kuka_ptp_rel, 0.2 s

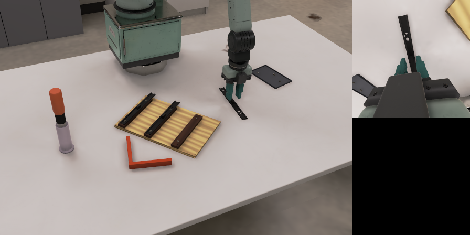R joints -45 57 -19 106 43 24 0, 396 202 38, 0 0 -100, -10 -100 0, 28. Camera 1382 -508 884, -70 34 -63, 42 91 2

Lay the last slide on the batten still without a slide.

PTP_REL {A1 0.28, A2 0.52, A3 0.39, A4 -0.22, A5 0.16, A6 -0.43, A7 -0.17}
GRIP(16.7)
